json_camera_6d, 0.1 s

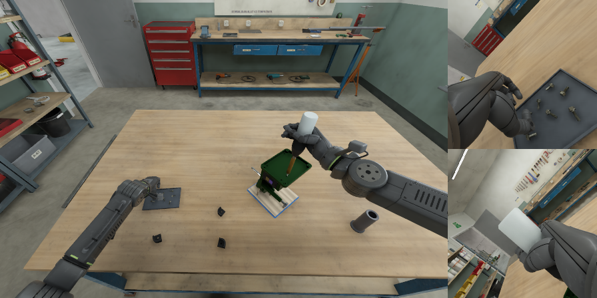R 173 -51 483, -94 -25 23, 34 -66 67, 0, tips 15 44 98, 17 46 104, 4 38 100, -10 43 103, -24 62 92. L -282 182 748, -1 66 75, 2 75 -66, 12, tips 14 -22 90, 14 -57 91, 5 -37 62, -8 -34 55, -18 -32 50. Base. Camera 676, 0 -72 -69
{"right": {"position": [0.173, -0.051, 0.483], "rotation": [0.014, -0.710, -0.705, 0.341, -0.659, 0.670], "gripper": 0.000, "thumb": [0.015, 0.044, 0.098], "index": [0.017, 0.046, 0.104], "middle": [0.004, 0.038, 0.100], "ring": [-0.010, 0.043, 0.103], "little": [-0.024, 0.062, 0.092]}, "left": {"position": [-0.282, 0.182, 0.748], "rotation": [1.000, -0.012, 0.023, 0.024, 0.753, -0.658], "gripper": 0.012, "thumb": [0.014, -0.022, 0.090], "index": [0.014, -0.057, 0.091], "middle": [0.005, -0.037, 0.062], "ring": [-0.008, -0.034, 0.055], "little": [-0.018, -0.032, 0.050]}, "base": [0.000, 0.000, 0.000]}

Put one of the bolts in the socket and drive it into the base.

{"right": {"position": [0.173, -0.051, 0.483], "rotation": [0.009, -0.710, -0.704, 0.341, -0.659, 0.670], "gripper": 0.000, "thumb": [0.023, 0.071, 0.074], "index": [0.016, 0.018, 0.087], "middle": [0.004, 0.037, 0.099], "ring": [-0.010, 0.042, 0.104], "little": [-0.023, 0.062, 0.092]}, "left": {"position": [-0.274, 0.196, 0.756], "rotation": [0.996, -0.065, 0.065, 0.091, 0.749, -0.656], "gripper": 0.012, "thumb": [0.014, -0.022, 0.090], "index": [0.014, -0.056, 0.091], "middle": [0.005, -0.036, 0.061], "ring": [-0.009, -0.034, 0.055], "little": [-0.018, -0.033, 0.050]}, "base": [0.000, 0.000, 0.000]}
